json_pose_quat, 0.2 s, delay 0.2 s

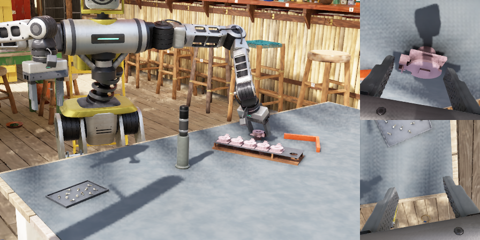R 418 -253 247, 0 0 -100, 32 -95 0, 64. L 256 554 35, -22 48 -85, -91 -42 0, 71. Base. Camera 1734 -404 589, -88 37 -29, 38 92 2
{"right": {"position": [0.418, -0.253, 0.247], "rotation": [0.001, -0.987, -0.160, -0.003], "gripper": 0.064}, "left": {"position": [0.256, 0.554, 0.035], "rotation": [0.150, -0.810, 0.518, 0.230], "gripper": 0.071}, "base": [0.000, 0.000, 0.000]}

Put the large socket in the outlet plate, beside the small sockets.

{"right": {"position": [0.419, -0.253, 0.247]}, "left": {"position": [0.256, 0.555, 0.033], "rotation": [0.071, -0.835, 0.535, 0.109]}}
